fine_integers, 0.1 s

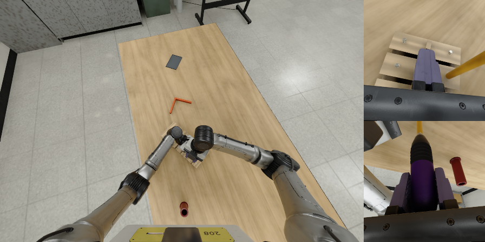R 287 -50 970, -29 19 -94, -56 -83 0, 31. L 330 -84 823, -53 -73 -43, -81 59 0, 0. Base. Head 0 69. Camera 216 0 1615, 37 0 -93, 0 -100 0
28747,-4960,97016,-28660,8770,5143,3140,33038,-8362,82256,9346,-18438,5933,0,0,0,0,1,11958

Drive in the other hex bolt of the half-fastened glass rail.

28722,-4917,96742,-28590,8730,5056,44,32957,-8251,82072,9377,-18456,5891,0,-10,-12,-3,8,11958
